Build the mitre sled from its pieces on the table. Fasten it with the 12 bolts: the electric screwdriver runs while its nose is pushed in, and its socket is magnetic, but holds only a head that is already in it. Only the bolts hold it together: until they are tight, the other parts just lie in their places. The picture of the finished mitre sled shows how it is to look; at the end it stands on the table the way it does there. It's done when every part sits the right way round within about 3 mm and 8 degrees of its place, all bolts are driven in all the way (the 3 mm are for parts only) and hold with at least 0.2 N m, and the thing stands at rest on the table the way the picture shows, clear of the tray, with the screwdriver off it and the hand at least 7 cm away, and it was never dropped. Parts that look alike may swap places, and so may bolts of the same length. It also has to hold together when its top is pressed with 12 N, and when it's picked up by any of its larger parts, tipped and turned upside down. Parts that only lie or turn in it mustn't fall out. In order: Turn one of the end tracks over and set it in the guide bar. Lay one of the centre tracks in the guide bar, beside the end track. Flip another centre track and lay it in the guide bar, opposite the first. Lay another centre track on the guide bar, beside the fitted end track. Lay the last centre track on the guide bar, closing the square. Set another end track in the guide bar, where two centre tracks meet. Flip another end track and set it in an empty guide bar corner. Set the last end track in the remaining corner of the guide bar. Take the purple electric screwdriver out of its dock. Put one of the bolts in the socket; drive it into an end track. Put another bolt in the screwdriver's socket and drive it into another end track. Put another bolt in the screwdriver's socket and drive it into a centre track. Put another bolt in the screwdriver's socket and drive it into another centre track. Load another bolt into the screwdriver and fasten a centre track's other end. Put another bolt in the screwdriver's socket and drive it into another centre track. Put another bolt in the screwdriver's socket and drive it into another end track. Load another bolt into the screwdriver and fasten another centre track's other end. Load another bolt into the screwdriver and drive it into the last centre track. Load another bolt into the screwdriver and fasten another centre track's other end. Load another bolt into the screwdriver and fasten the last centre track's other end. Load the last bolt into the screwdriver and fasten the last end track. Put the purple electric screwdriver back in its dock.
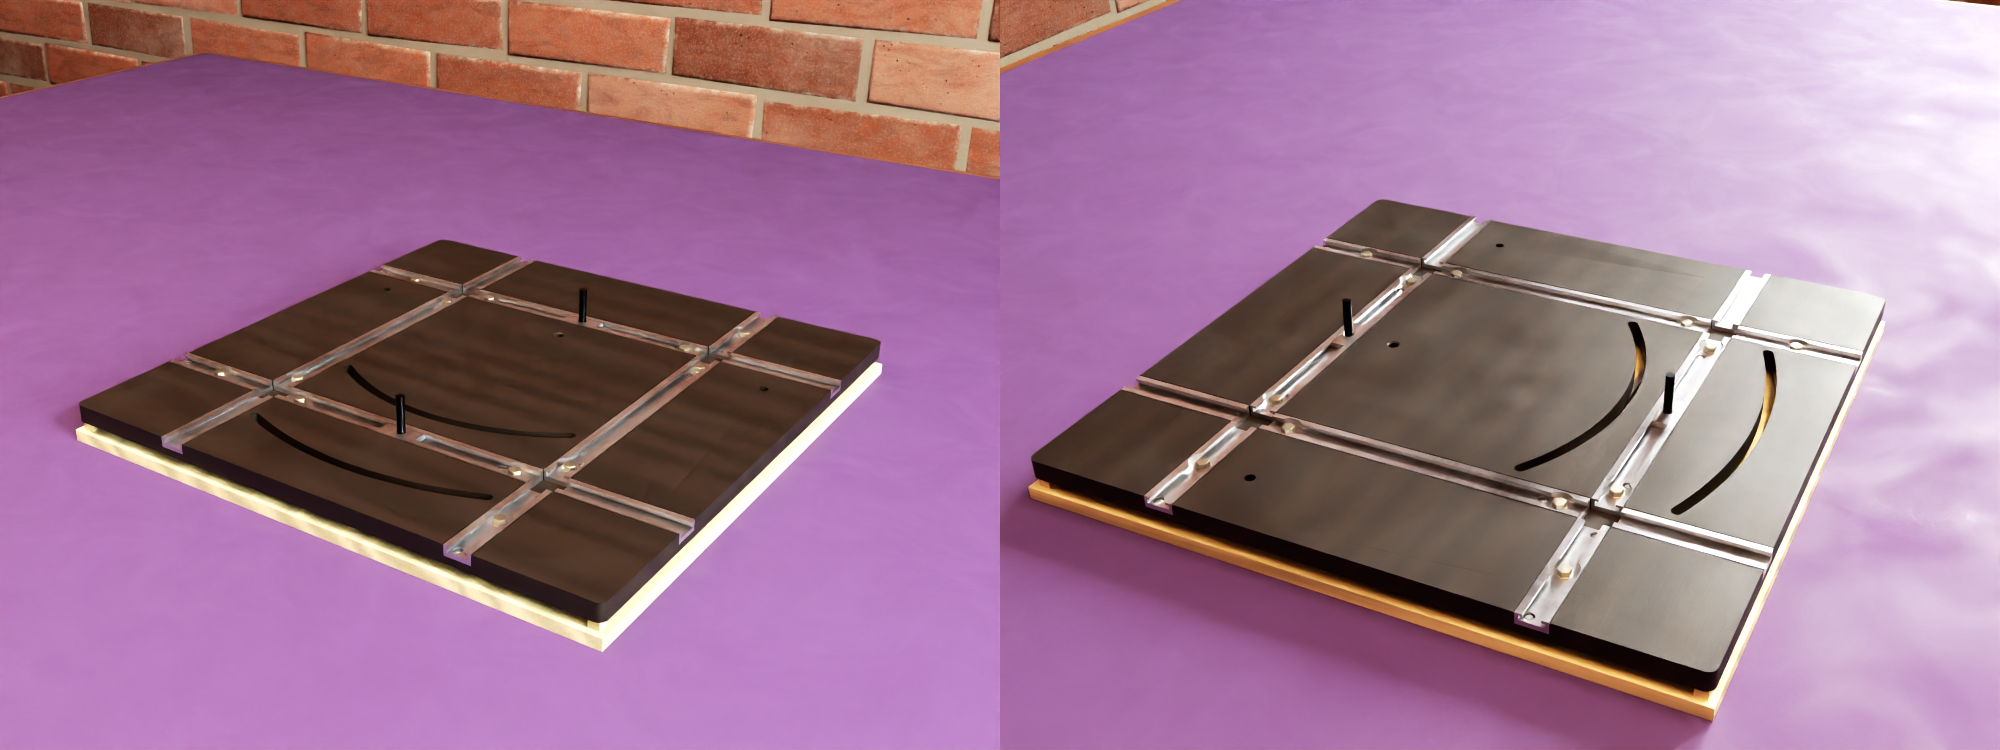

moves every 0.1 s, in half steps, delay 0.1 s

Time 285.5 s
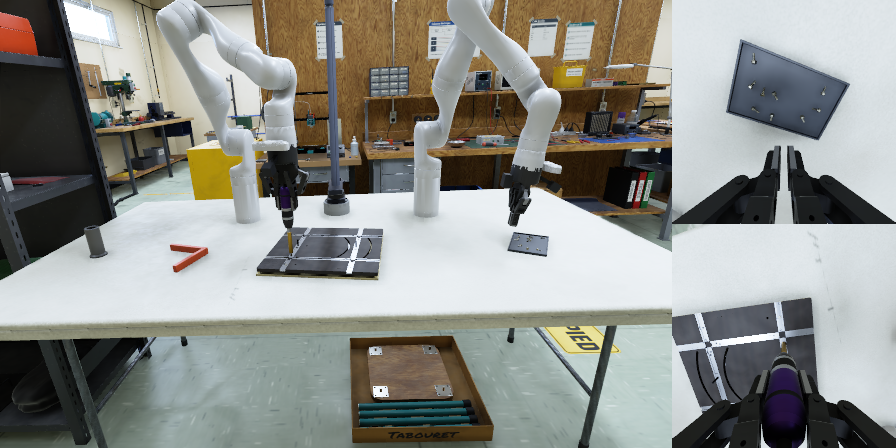C519 R465567483499600500404499529031e403453518 L624591500489599499488498401007e588449519

L542534499505460482500
L526530500501482490500
L514522501e506518479
L506514500
L502508500500500500500
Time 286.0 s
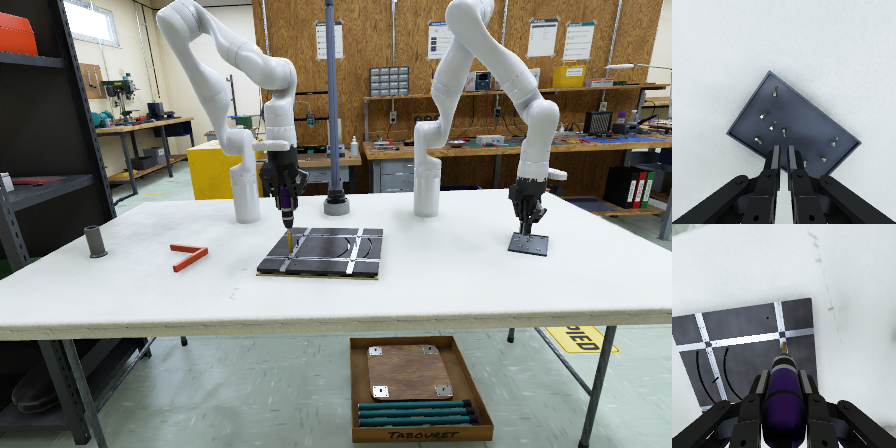C519 R465567483499600500404499529031e403453518 L632598500500600500512500401007e585456510

L500506500
hold
hold
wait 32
L502502500
R502498500 L504510500500498500500
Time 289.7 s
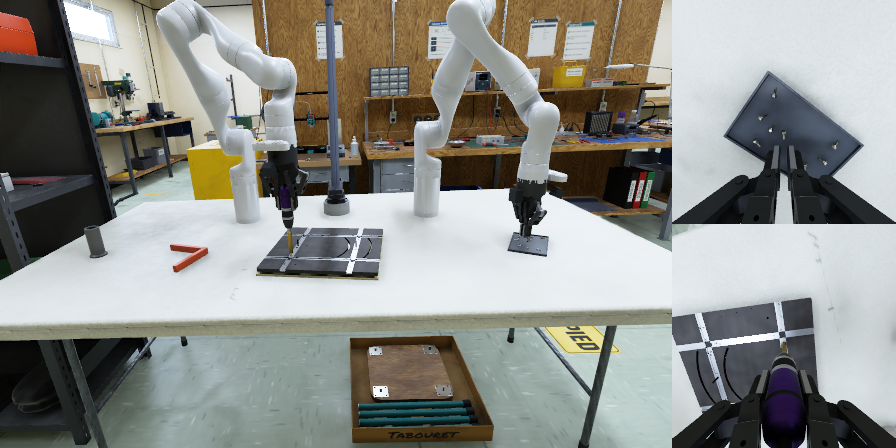C519 R466567483499600500404499529031e403453518 L632599500500600500512500401007e585456509

R504498500 L506518502500494500500
L504518502
L502514500500496500500
R500502500 L500510500
R500504500 L500508500
